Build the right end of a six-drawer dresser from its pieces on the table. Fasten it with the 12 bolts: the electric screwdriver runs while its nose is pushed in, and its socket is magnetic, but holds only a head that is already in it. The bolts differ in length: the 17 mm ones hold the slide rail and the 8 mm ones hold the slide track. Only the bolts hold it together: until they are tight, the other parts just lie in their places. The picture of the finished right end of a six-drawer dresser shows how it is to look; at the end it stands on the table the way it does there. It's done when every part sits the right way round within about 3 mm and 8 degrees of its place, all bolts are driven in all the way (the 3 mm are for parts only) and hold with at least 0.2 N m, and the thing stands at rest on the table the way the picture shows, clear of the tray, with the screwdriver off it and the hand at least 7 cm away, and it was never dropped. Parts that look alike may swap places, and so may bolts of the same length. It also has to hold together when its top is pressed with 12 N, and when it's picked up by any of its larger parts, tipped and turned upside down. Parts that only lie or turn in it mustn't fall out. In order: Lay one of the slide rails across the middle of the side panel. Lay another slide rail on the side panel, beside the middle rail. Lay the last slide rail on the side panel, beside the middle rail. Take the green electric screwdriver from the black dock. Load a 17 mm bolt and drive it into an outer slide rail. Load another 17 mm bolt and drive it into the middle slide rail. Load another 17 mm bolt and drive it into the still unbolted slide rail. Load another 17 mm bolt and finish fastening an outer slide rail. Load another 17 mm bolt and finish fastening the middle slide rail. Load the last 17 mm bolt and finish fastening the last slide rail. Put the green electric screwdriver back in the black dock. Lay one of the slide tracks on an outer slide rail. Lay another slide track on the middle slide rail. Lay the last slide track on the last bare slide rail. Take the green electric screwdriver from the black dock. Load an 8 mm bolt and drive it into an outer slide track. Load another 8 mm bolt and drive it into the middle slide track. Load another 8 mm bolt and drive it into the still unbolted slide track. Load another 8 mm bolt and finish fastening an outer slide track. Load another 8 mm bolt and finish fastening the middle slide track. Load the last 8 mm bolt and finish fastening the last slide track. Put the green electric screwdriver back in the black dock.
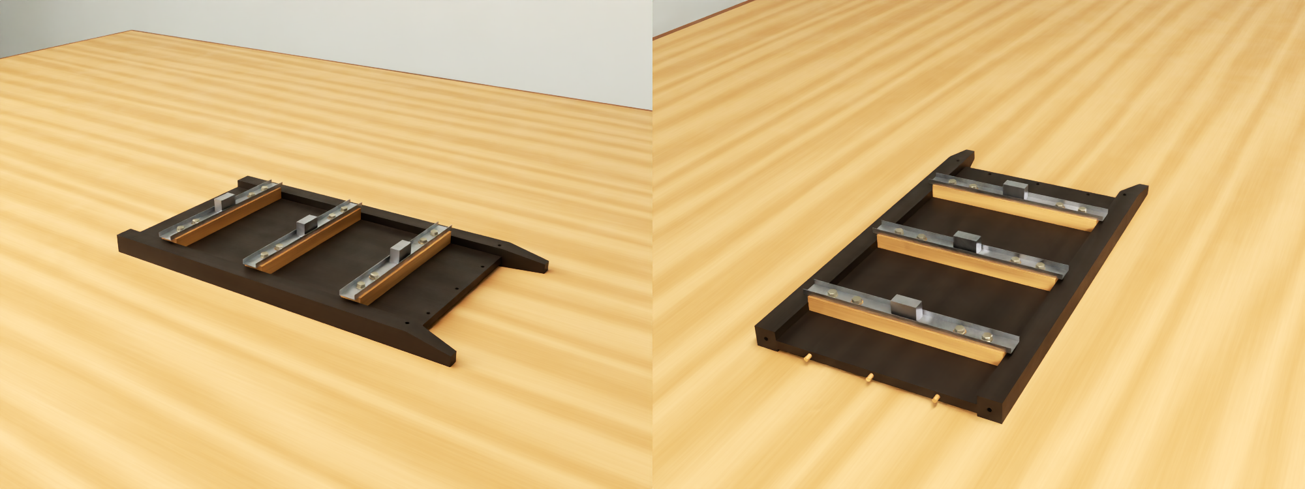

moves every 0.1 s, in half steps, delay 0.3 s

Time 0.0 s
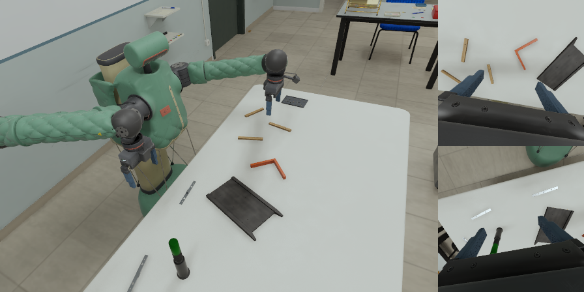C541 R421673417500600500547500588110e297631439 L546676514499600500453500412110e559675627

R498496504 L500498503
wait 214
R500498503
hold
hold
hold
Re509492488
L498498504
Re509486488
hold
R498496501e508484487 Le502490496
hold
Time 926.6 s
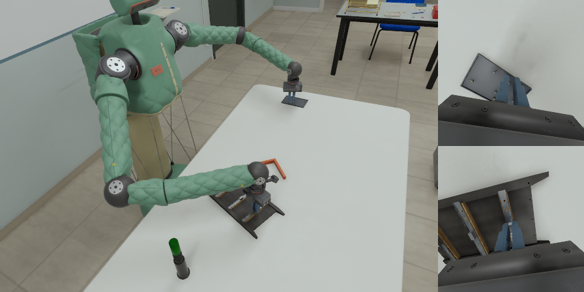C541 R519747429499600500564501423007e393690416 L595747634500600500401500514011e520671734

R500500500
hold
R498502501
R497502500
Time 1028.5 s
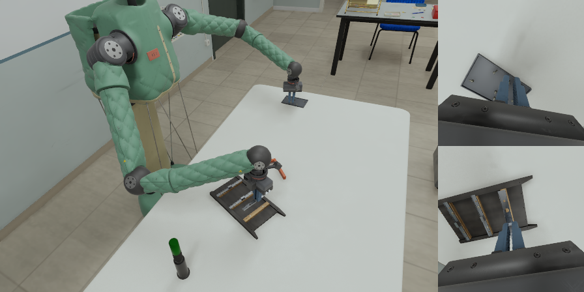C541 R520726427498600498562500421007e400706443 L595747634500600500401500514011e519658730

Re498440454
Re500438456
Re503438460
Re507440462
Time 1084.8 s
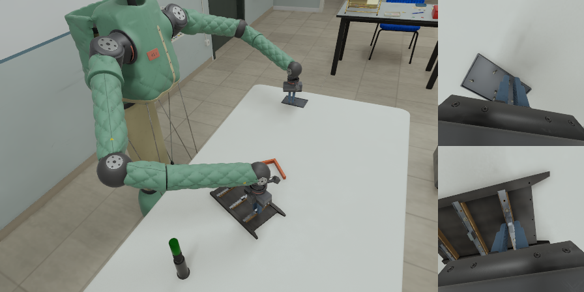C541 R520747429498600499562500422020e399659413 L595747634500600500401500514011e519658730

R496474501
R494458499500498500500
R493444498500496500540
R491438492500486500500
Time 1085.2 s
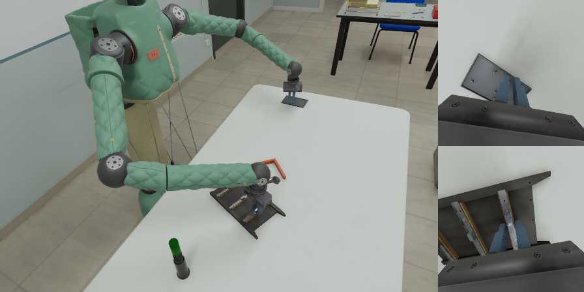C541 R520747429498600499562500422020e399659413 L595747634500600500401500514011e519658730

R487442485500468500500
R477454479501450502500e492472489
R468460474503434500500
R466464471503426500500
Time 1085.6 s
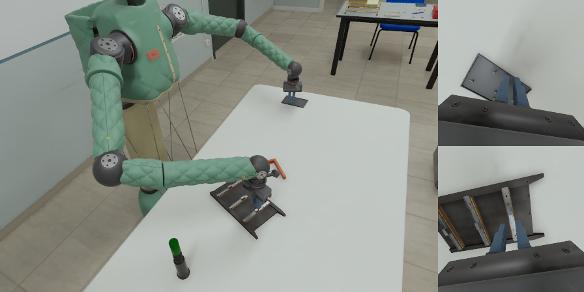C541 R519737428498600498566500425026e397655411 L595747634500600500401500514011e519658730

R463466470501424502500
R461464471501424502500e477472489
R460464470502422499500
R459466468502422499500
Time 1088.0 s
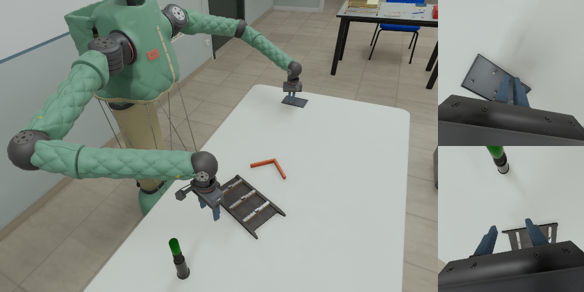C541 R475697391500600500431500572060e349625403 L595746633500600500401500514011e519658730

R436496448500486500500
R432500446500494500500
R430502445
R436502450
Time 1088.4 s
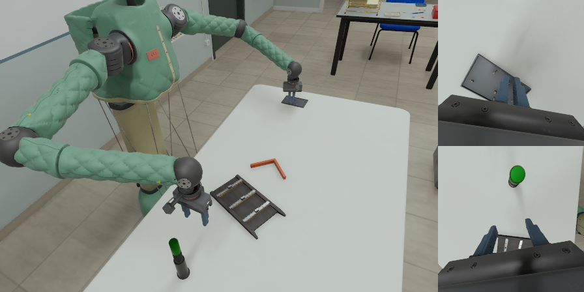C541 R465694382500600500413500549060e340622404 L595746633500600500401500514011e519658730

R454500464
R473498480
hold
hold
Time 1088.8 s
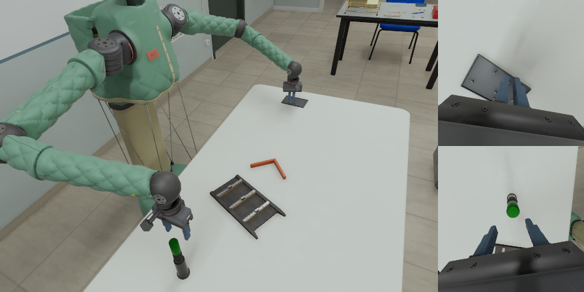C541 R451695370500600501411500547060e330620407 L595746633500600500401500514011e520658730

hold
hold
R497496502
hold
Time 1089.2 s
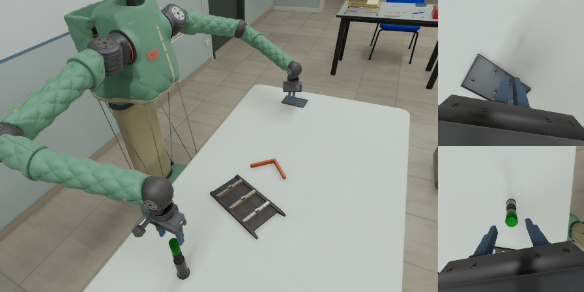C541 R448695367500600501412500547060e328619407 L595746633500600500401500514011e520659730

hold
hold
R500496503
hold
hold
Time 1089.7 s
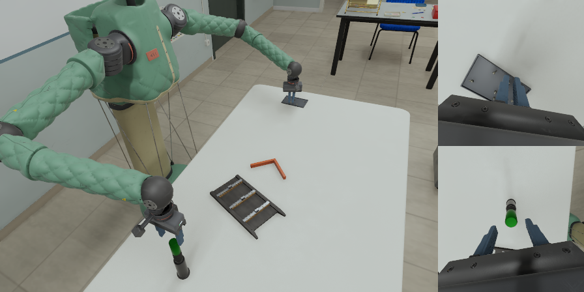C541 R447695367500600501412500547060e328619407 L595746633500600500401500514011e520658730

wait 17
R500500503
R498510504
R498528504
R498546504
R500558503
R500564503
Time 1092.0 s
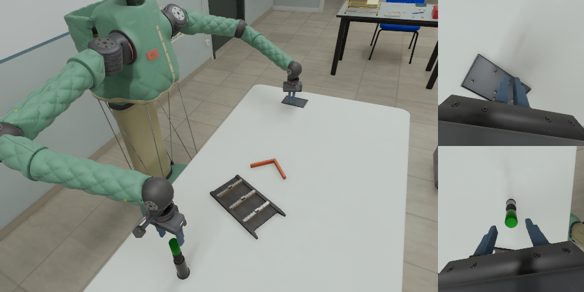C541 R447697368500600501412500547060e328619407 L595746633500600500401500514011e520659730

R498556501
R497548502
R498532501
R500522503
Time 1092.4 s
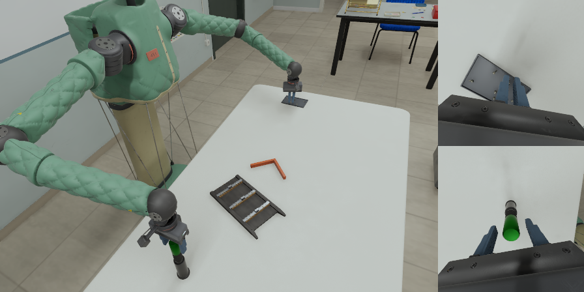C541 R448710368500600501412500547060e330622407 L595746633500600500401500514011e520659730

R500514503
R500510503
R500504503
hold
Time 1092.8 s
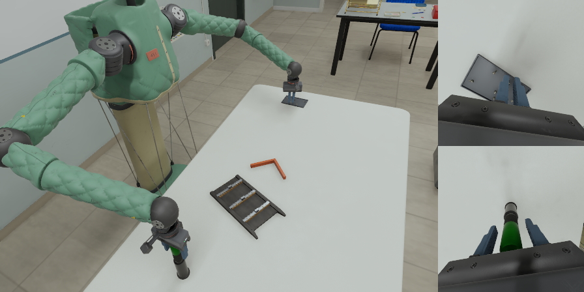C541 R447717368500600501412500547060e332624407 L595746633500600500401500514011e520658730

R500496503500500500460
R497496502500500500460
R498496501499500498460
R500496503499500498460
R500496503500500500466
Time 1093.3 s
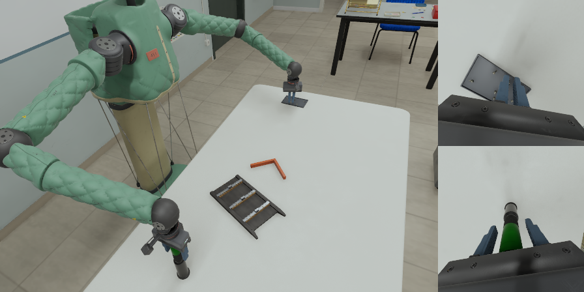C541 R447718368500600501412500547060e332625407 L595746633500600500401500514011e520658730

hold
hold
hold
hold
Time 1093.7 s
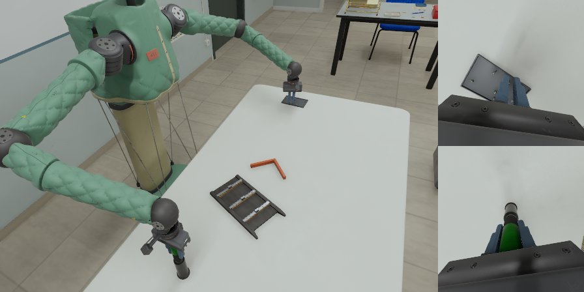C541 R447718368500600500412500547031e332625407 L595746633500600500401500514011e520658730

hold
hold
Re504546505
hold
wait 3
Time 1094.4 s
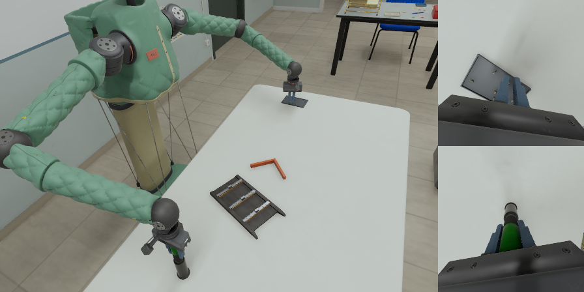C541 R447718368500600500412500547031e332626407 L595746633500600500401500514011e520658730

hold
hold
hold
hold
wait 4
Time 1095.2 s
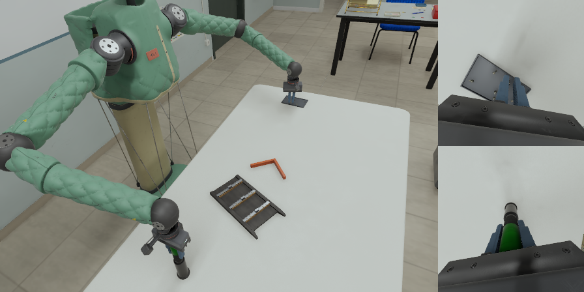C541 R447718368500600500412500547031e331629408 L595746633500600500401500514011e520658730

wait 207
L499500508
L501504514
L503508520
L503510525500502500500
L505510526
L505510524
L502510516
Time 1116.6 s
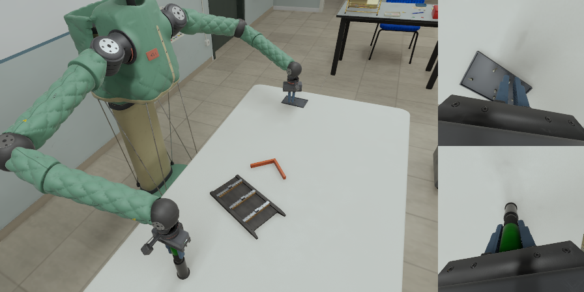C541 R447718368500600500412500547031e331629408 L595747636500600500401500514011e519658731

L500510507
L500510503
L498506501
hold
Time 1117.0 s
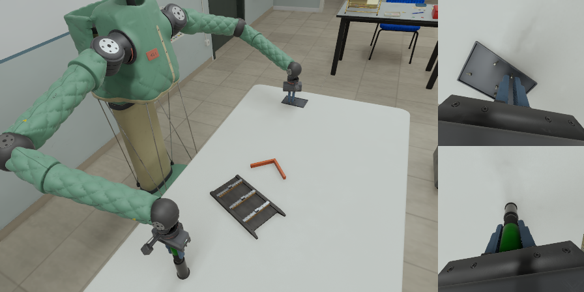C541 R447718368500600500412500547031e331629408 L596750640500600500401500515011e518657732

L498500501499502498496
hold
L500498503500500500500
hold
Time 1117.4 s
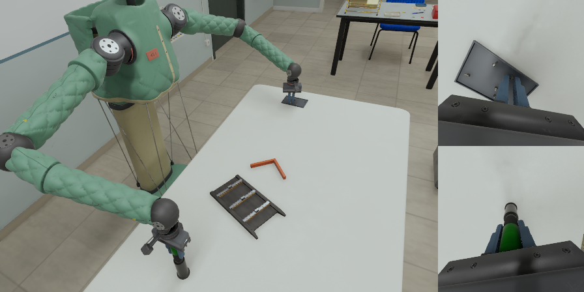C541 R447718368500600500412500547031e331629408 L596752640500600500401500515011e518658732

L500498503
L500498510500500500497
L503496518
L505498521
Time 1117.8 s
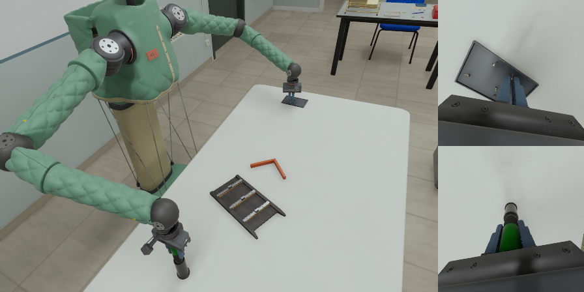C541 R447718368500600500412500547031e331629408 L596752640500600500401500515006e518658732

L505500516
L503500510
L502498506500500500505
hold
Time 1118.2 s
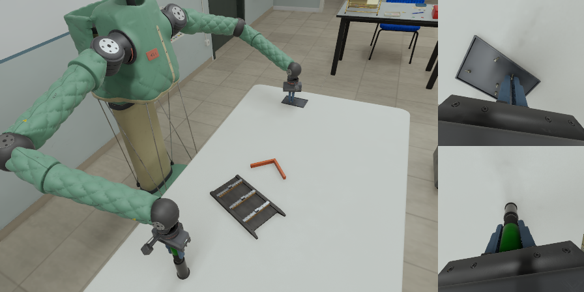C541 R447718368500600500412500547031e331629408 L597751642500600500401500515006e517657733

hold
hold
hold
hold
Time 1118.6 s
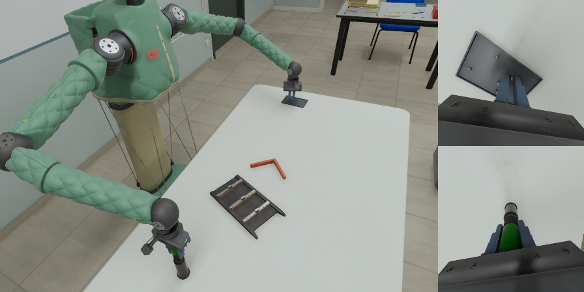C541 R447718368500600500412500547031e331629408 L598752644500600500401500515011e517657733

hold
hold
hold
Le480558490
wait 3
L498500501
L498496501
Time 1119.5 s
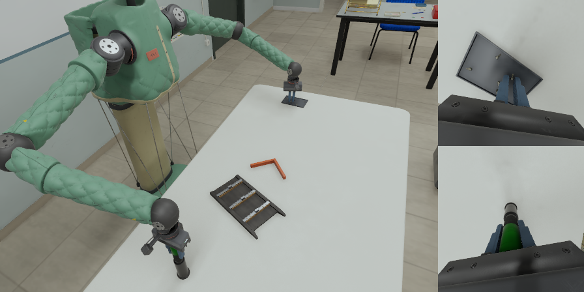C541 R447718368500600500412500547031e331630408 L597752643500600500401500515011e514663733

L498490501
L497484500500500500503
L496478498500500500503
L496478488500500500496
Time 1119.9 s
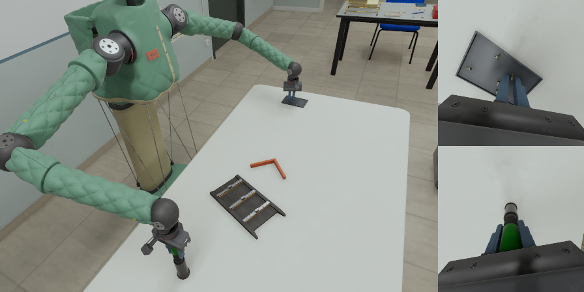C541 R447718368500600500412500547031e331629408 L597751644500600500401500515011e514663733

L497480475
R500496503500500500500 L496484471
L496488478498500501505
L498492487
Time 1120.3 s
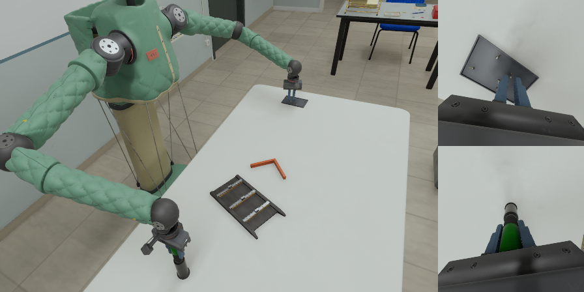C541 R447718368500600500412500547031e331629408 L597747642500600501401500515014e514662733

L498496494
hold
hold
hold
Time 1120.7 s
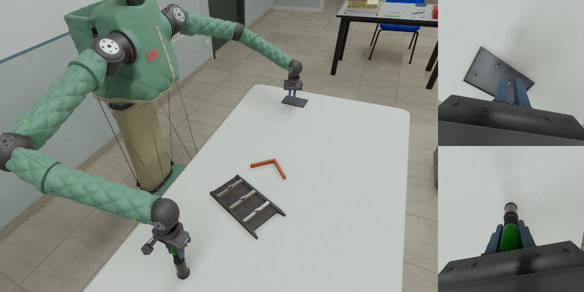C541 R447718368500600500412500547031e331630407 L597745637499600500401499515011e516663731

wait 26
L500500503
L499506506
L500514510500498497500
L501518512
L500518510
L499514506
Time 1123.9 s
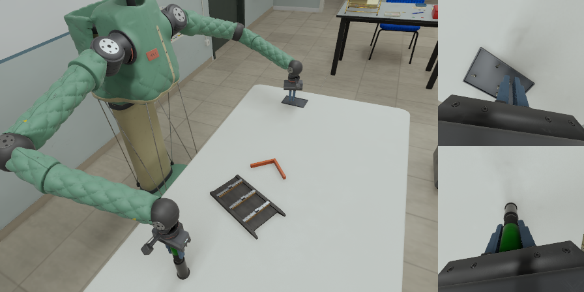C541 R447718368500600500412500547031e331630408 L597746637499600500401499515009e516664731

L498510504
L500508503
L500508503
hold
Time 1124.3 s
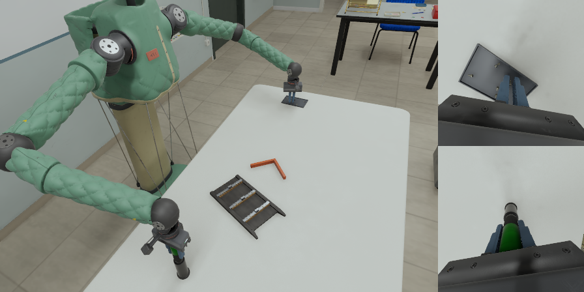C541 R447718368500600500412500547031e331630407 L597750639500600500401500514009e515665731

hold
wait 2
Le499520488
hold
hold
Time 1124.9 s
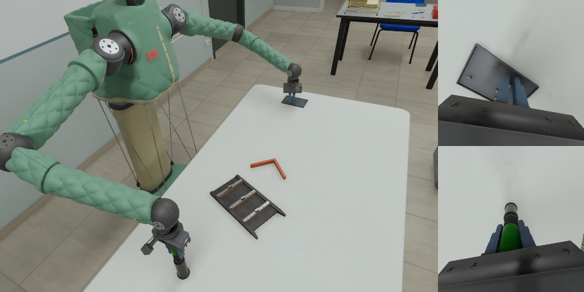C541 R447718368500600500412500547031e331630407 L597752639501600500401500514009e515665731

hold
hold
hold
hold
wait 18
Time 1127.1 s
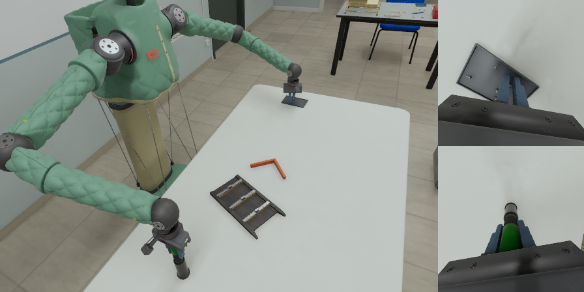C541 R447718368500600500412500547031e331629407 L597752639501600500401500514009e514667731

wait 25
L498500501500500500491
hold
hold
hold
R500492503 L500496503
R498476501 L500484503
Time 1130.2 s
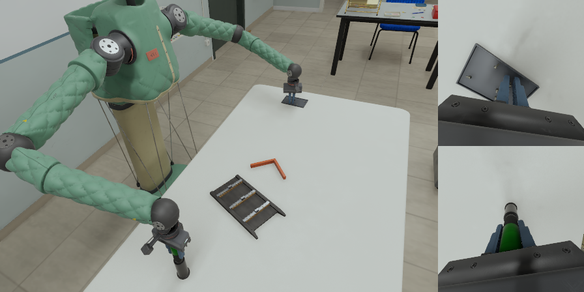C541 R447718368500600500412500547031e331629407 L597752639501600500401500514003e514667731

R500456500 L498470501
R502432503 L494452502498498501500
R502418506 L485444496497494502500
R501414504 L465446479494484509500
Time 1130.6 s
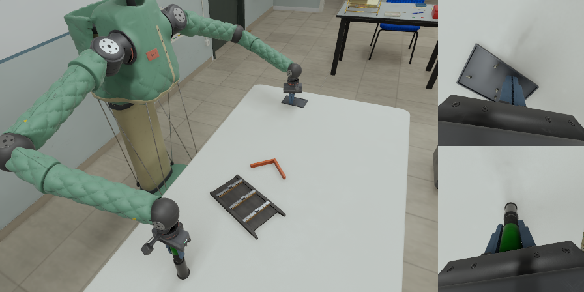C541 R447717368500600500412500547031e331629408 L597751639500600501401500514002e514666731

R500418503 L441452461493476515500
R499422498 L424454447491468519500
R502424503 L413452443491464522500
R512442523 L407456442492464523500
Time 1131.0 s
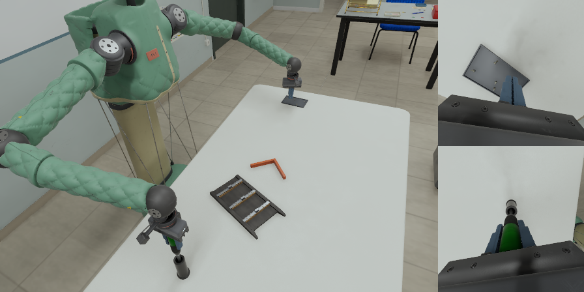C541 R448703368500600500412500547031e329625408 L593741637498600498400498509002e514663733

R527458547 L406458443493464525500
R541476572 L410456442493464525500
R548488589 L413456440495464526500
R553494595e544520490 L418462433497464530500
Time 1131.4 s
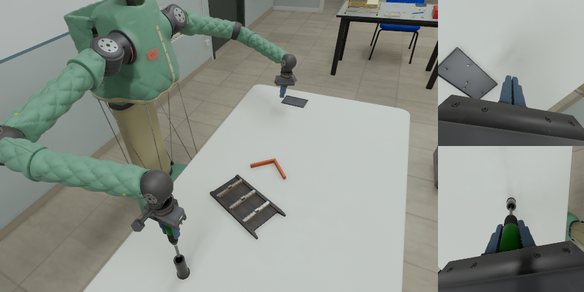C541 R449689369500600500412500547031e328623408 L576731625485599491402484485002e513663734

R554496590 L425470429500464530500
R553496588 L436478420500464530500
R551498592 L443486410500464530500
R549492590 L455496402501464532500e522564429
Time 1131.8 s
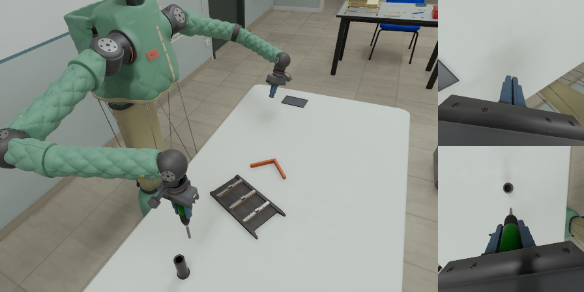C541 R458686386500600500412500547031e333626406 L558723612471594483414466462002e513666732

R550490588e563528491 L463504400504464532500
R552490594 L468510397506464535500
R551490596 L473512396506466535500
R552492598 L472514399506466535500
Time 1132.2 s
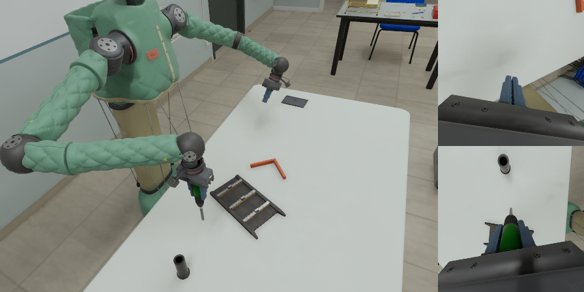C541 R469686403500600500412500547031e342630405 L547720593457586474436450442002e516677722

R552492598 L471512397509466536500
R554492597 L473508396510468537500
R555492594e590530503 L476504396511472539500
R556494596 L473508393513474540500
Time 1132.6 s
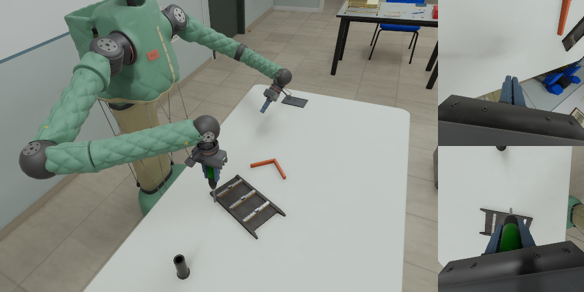C541 R480686423500600500412500547031e355636404 L541723571443575466467441426002e519690705

R556494596 L470512393514474539500
R557496594 L469514394515474541500
R558494592 L474510397515476541500
R556494596e603526521 L476510393516478543500
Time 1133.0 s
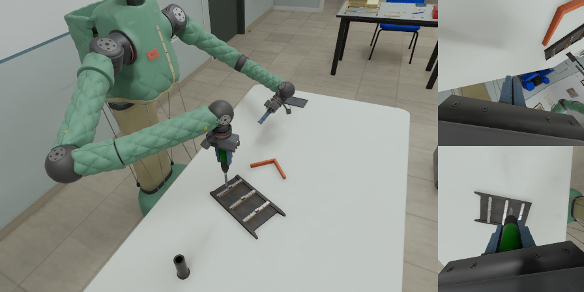C541 R492685442500600500412500547031e372642404 L535725549432560459500444417002e519701686

R555494594 L478510392518480541500
R555492591 L476510391518482541500
R558492592 L474508390519484543500
R555492591 L473508396519486543500
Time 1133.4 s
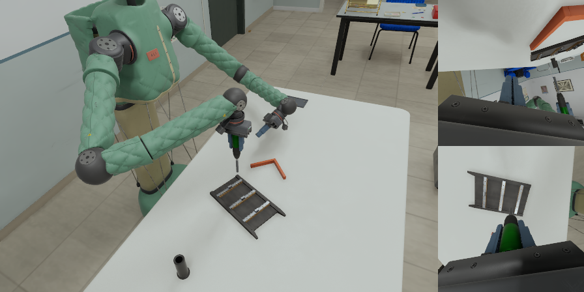C541 R504685461500600500412500547031e391648407 L530728526423543453529459414002e517710666

R551496592 L474508405520488540500
R543502578 L483504426517492533500
R534508562 L488500447512494523500
R519512536 L493498473
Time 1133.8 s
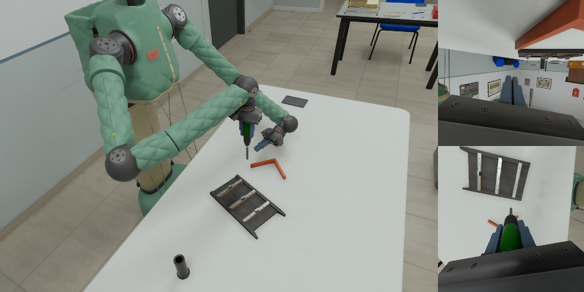C541 R516685479500600500412500547031e411652414 L525731503417525449548484414002e513716644

R503512515
Re503502500 L500496503500500500500
hold
hold
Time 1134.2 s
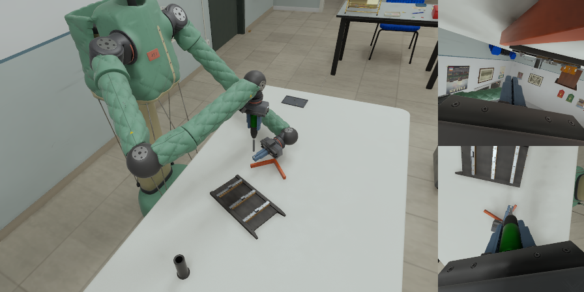C541 R523687491500600500412500547031e423656420 L523732491416515448553501415002e511717632

hold
hold
hold
hold
